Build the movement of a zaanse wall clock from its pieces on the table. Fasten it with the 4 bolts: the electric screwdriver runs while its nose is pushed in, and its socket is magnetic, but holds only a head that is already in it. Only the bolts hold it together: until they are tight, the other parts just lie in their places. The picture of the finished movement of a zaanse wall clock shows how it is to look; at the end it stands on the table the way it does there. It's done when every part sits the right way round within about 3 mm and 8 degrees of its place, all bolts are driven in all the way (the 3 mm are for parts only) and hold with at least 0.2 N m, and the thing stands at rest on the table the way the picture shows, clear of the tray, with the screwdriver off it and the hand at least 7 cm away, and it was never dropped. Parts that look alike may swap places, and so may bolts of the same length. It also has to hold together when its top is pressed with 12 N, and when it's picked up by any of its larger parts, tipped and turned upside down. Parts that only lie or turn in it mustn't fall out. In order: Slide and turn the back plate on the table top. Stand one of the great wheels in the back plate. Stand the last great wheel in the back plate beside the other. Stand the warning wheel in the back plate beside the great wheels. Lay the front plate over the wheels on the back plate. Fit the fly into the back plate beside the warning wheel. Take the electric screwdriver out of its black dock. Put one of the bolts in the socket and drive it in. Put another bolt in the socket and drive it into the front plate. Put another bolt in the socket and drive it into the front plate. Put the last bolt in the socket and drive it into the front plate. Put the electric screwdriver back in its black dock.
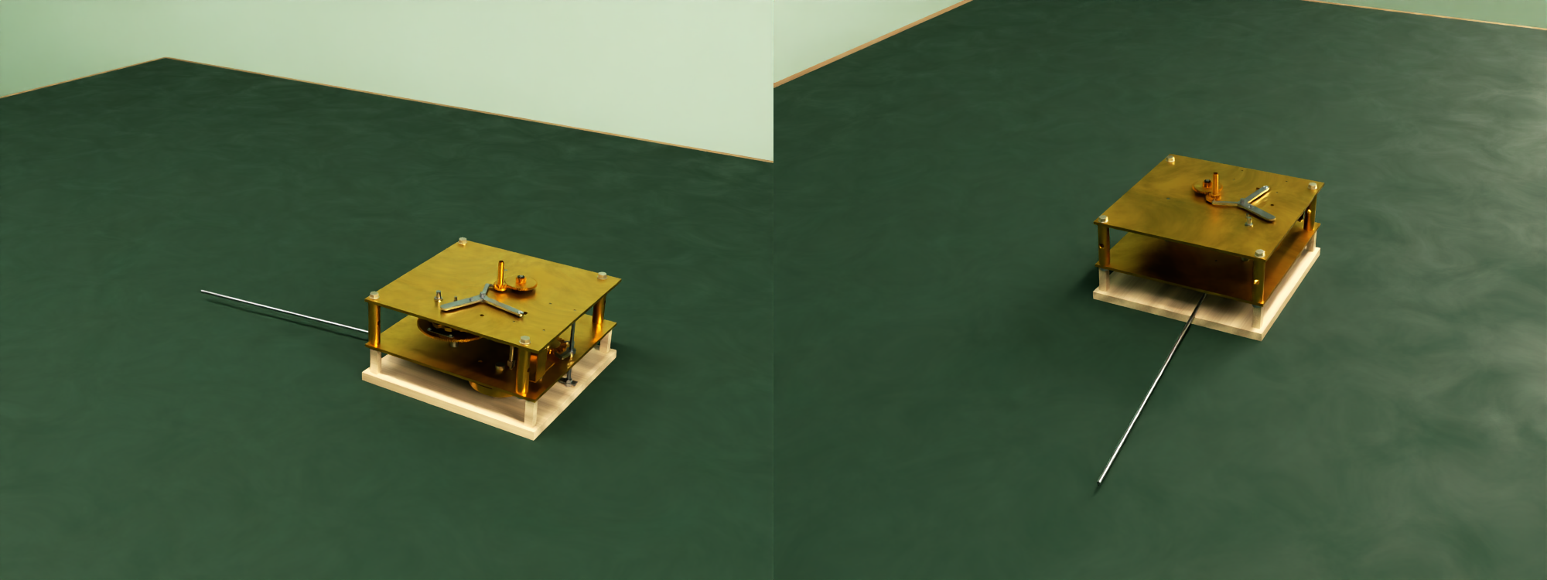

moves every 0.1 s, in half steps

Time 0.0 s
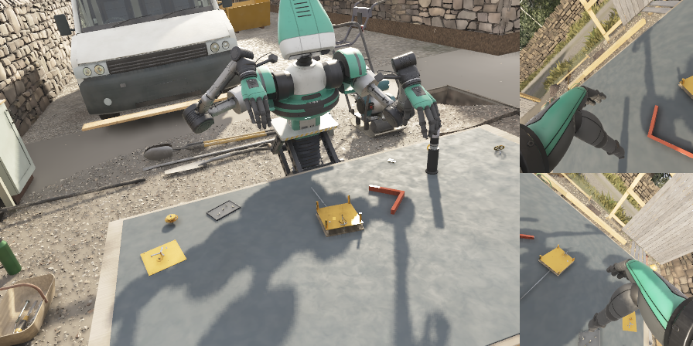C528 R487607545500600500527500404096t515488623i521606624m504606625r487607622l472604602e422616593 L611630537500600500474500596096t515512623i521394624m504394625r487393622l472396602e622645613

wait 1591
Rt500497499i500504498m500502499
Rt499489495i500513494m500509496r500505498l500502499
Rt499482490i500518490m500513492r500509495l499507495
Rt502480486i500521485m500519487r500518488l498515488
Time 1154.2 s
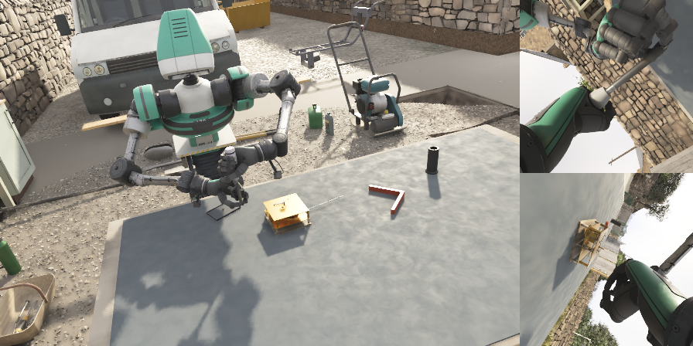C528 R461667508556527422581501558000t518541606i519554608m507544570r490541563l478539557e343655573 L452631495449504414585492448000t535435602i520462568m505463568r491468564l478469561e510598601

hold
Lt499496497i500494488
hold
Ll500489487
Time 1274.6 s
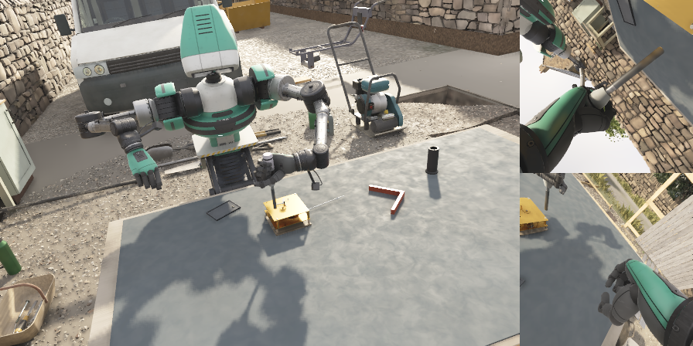C528 R395641507500600500558500419003t517534607i518560608m507543574r490540566l479539560e320605585 L477639495429503429570493429000t535435602i520462568m505463568r491468564l478469561e536609590

Li502494488m501493489
L500498500
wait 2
Lr499490491
Lm500493489
Li501494489
B499501500
Lm499493489 B497506500
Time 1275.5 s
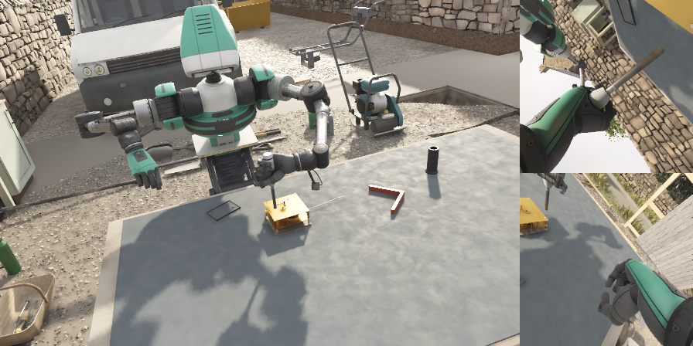C528 R395641507500600500558500419003t517534607i518560608m507543574r490540566l479539560e320605585 L477639494429503429570493429000t535435602i520462568m506463568r491468564l478469561e536609590

B492513500
B487522500
Li500494488 B483530501
B480537501
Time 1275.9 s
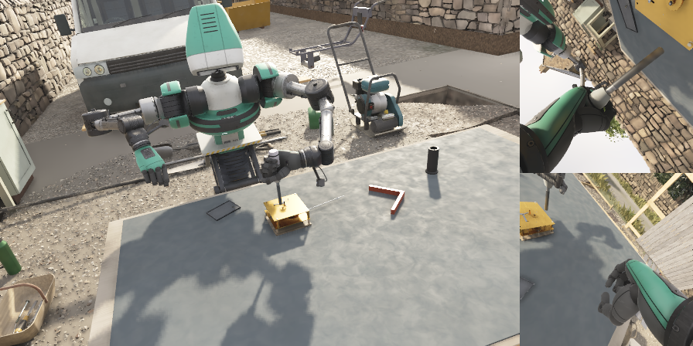C528 R401641514500600500558500419003t517534607i518560608m507543574r490540566l479539560e327605591 L483639501429503429570493429000t535435602i520462568m505463568r491468564l478469561e543609596

B476541501
B473546500
B472549500
B471551500
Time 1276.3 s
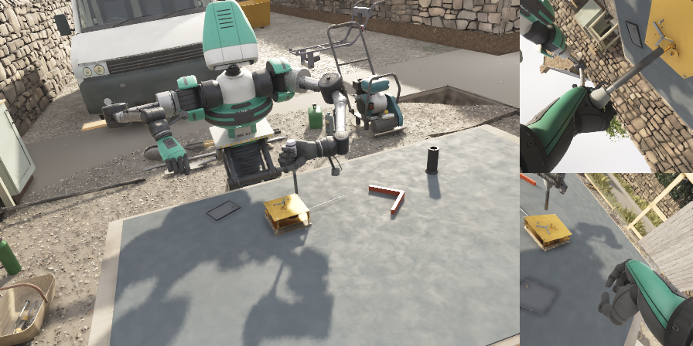C528 R416641529500600500558500419003t517534607i518560608m507543574r490540566l479539560e342605606 L498639516430503429571493430000t535435602i520462568m505463568r491468564l478469561e558609611

B470550501
Li501494488 B471549501
B473546501
B476542501
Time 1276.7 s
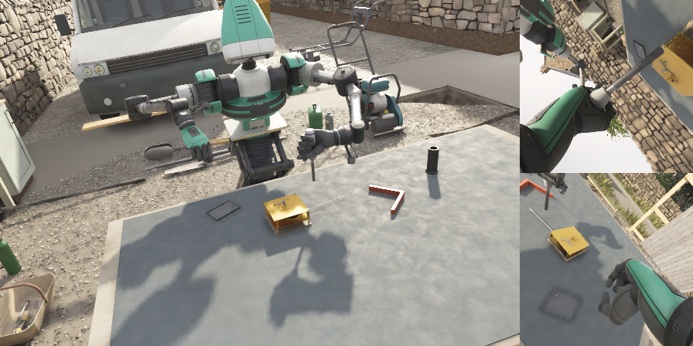C528 R433641546500600500558500419003t517534607i518560608m507543574r490540566l479539560e358605622 L515639533430503429571493430000t535435602i520462568m505463568r491468564l478469561e574609628

Lm500493489 B479536501
Lt498495497 B483530500
B487522500
B492514500
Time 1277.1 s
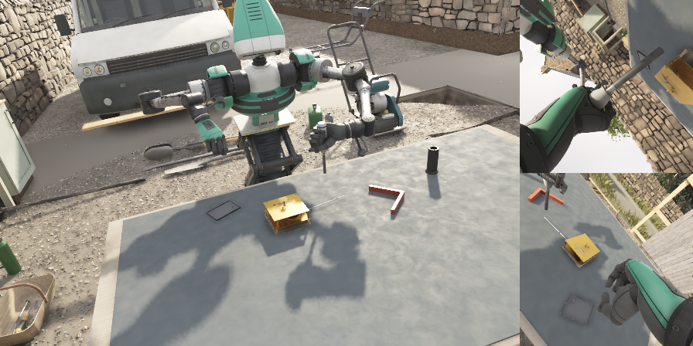C528 R444641556499600500559500419003t517534607i518560608m507543574r490540566l479539560e368605633 L526639544430503429571493430000t535435602i520462568m505463568r491468564l478469561e584609639

hold
hold
hold
hold
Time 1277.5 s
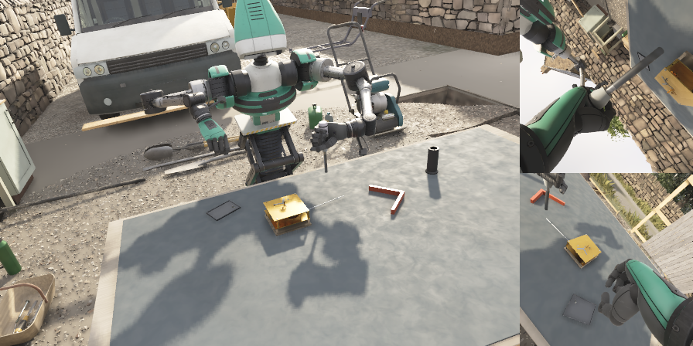C528 R444641557500600500559500419003t517534607i518560608m507543574r490540566l479539560e370605634 L527639544430503429571493430000t535435602i520462568m505463568r491468564l478469561e586609640

Lr499490492
hold
hold
Li502494488
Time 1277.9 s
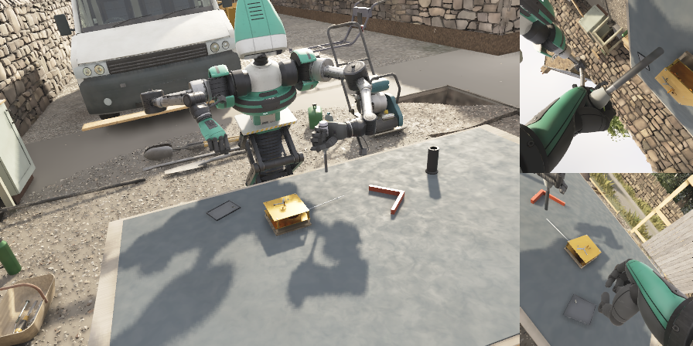C528 R445641557500600500559500419003t517534607i518560608m507543574r490540566l479539560e370605634 L527639545430503429571493430000t535435602i520462568m505463568r491468564l478469561e586609640

Lm501494489r499490491
hold
hold
hold
hold
Lt499495496i501494488m500493489
hold
hold
hold
Lm499494489
hold
Lt499496498
hold
hold
Li500494488
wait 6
Li501494488
Lm500493489
hold
Lr499491490
hold
hold
hold
hold
hold
Lt498496498r499490491
R500504500500504500500
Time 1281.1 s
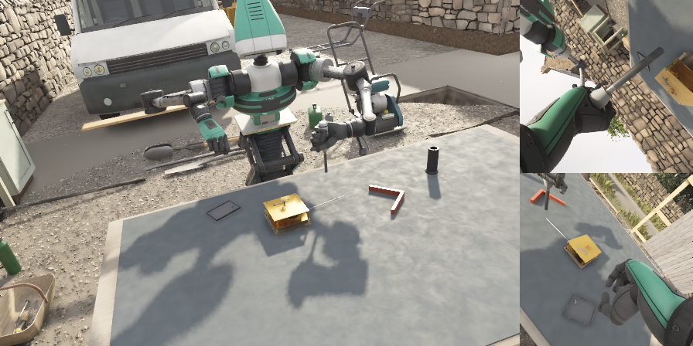C528 R445641557500600500559500419003t517534607i518560608m507543574r490540566l479539560e370605634 L527639544430503429571493430000t535435602i520462568m505463568r491468563l478469560e586609640

R500510500500508498500
R498520500500516498500
R498528500501522496500
R496536499501530496500 Li502494488
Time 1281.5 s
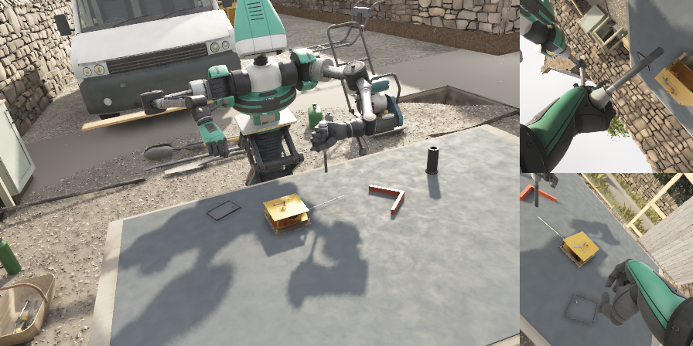C528 R445645556501600500550500413003t517534607i518560608m507543574r490540566l479539560e369606634 L527639544430503429571493430000t535435602i520462568m505463568r491468564l478469561e586609640

R494544499503536495500 Lm501493489
R494548499503538495500
R496548499501540494500
R500548500501540494500 Lt499495497
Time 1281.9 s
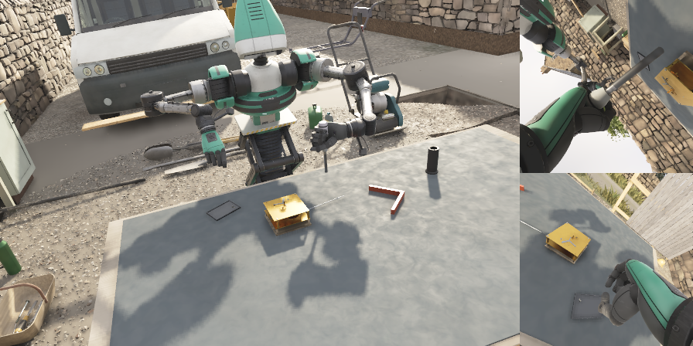C528 R444654556505600502526500403003t517534607i518560608m507543574r490540566l479539560e369608634 L527639544430503429571493430000t535435602i520462568m506463568r491468564l478469561e586609640

R500550500501540494500
R500548498501538496500 Li501494488m500494489
R498548500503538497500 Lr498490491
R496548499503538495500
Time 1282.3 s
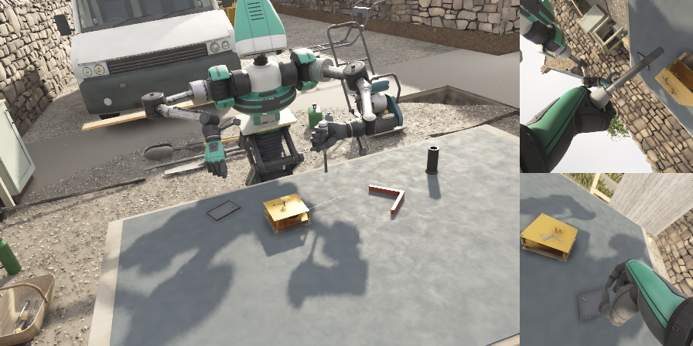C528 R444664556509600501498501400003t517534607i518560608m507543574r490540566l479539560e371609631 L527639544430503429571493430000t535435602i520462568m506464568r491468564l478469561e586609640

R496548499501540494500 Lm499493489
R498548500501540494500
R498550501503540495500
R496550501503538495500e517504473
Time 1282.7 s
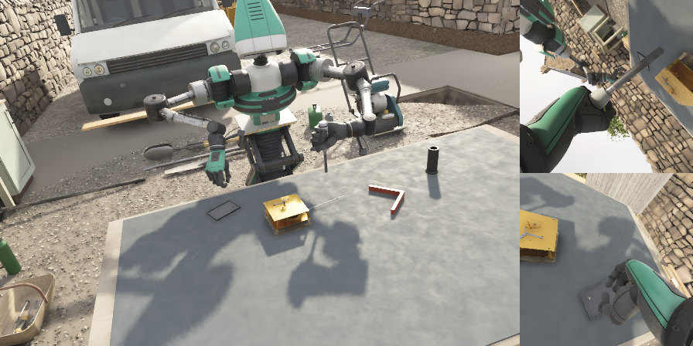C528 R443674555514599500471504404003t517534607i518560608m507543574r490540566l479539560e374611627 L527639544430503429571493430000t535435602i520462568m505463568r490468564l478469561e586609640

R496550499501536496500
R499550498500530498500 Li500494488r499490491
R502548499501522496500
R502542500500514498500
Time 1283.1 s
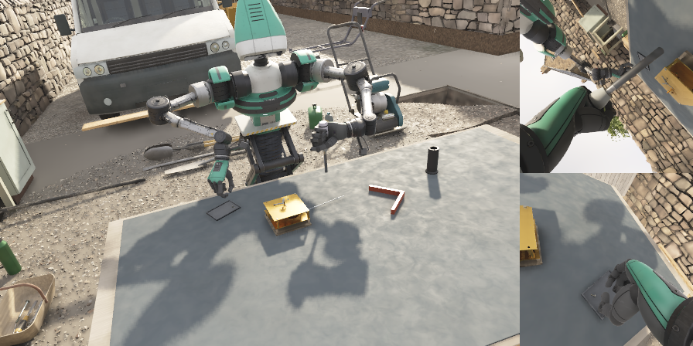C528 R443685555516599498451506413003t517534607i518560608m507543574r490540566l479539560e377612622 L527639544430503429571493430000t535435602i520462568m505463568r491468564l478469561e586610640

R504534501500508498500 Lt499495496
R504524501500504500500
R502516500
R502506500 Li501494488
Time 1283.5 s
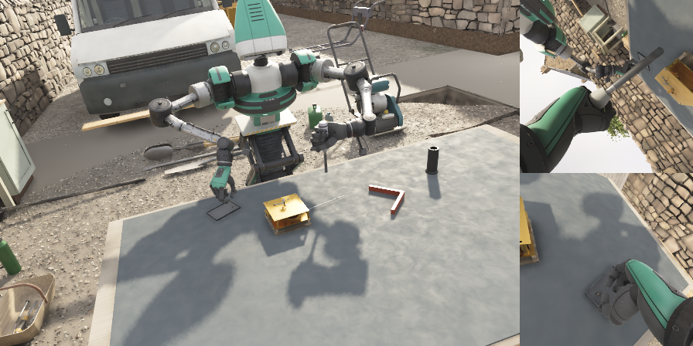C528 R444691555517599497448507415003t517534607i518560608m507543574r490540566l479539560e379614620 L527639544430503429571493430000t535434601i520462568m505463568r491468564l478469561e586610640

Lm500493489
hold
hold
Lt499496498
Lr500490492
hold
hold
Lr499490491
hold
Lm501494489
hold
Li501494488
hold
hold
Lm500493489
hold
Lr498490491
Lt498496497
Lm499494489
hold
hold
hold
Lt499496498
Li502494488
hold
hold
hold
hold
Lr499490491
Li501494488m500493489
hold
hold
hold
hold
Lt499495497
hold
hold
hold
Li500494488r500491490
hold
hold
hold
Lr499490491
hold
Lm501493489
Li501494488
hold
hold
hold
Lm500494489
Lr498490491
hold
Lm499493489
hold
hold
hold
hold
hold
Lr499490491
hold
hold
hold
hold
Li502494488m500494489
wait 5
Li501494488
hold
Rt500501499i500500503
Rt501505493i499498510
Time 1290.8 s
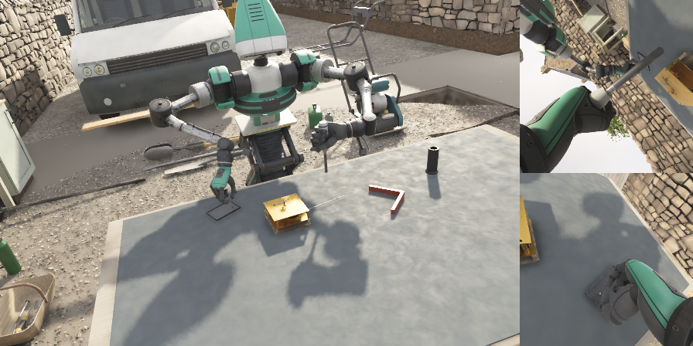C528 R444691555517599497448506415003t517534606i518560609m507543574r490540566l479539560e379614620 L527639544430503429571493430000t535435602i520462568m505464568r491468564l478469561e586610640

Rt502509484i499490515 Lt498496498
Rt503509481i499488512 Lm501493489
Rt502505484l499500500
Rt501502489 Li500494488r500490491
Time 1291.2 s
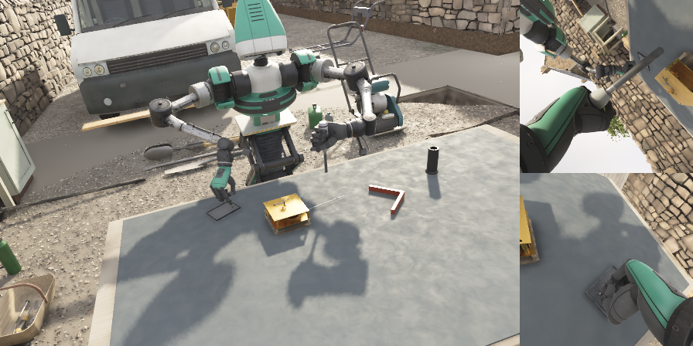C528 R444691555517599497448506415000t520544587i517551625m507543574r490540566l478539560e379614620 L527639544430503429571493430000t535435602i520462568m506463568r491468564l478469561e586610640

hold
Lr499490491
Lt499495497m500494489
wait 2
Lm499493489
hold
Li501494488
hold
R500498502498500501500
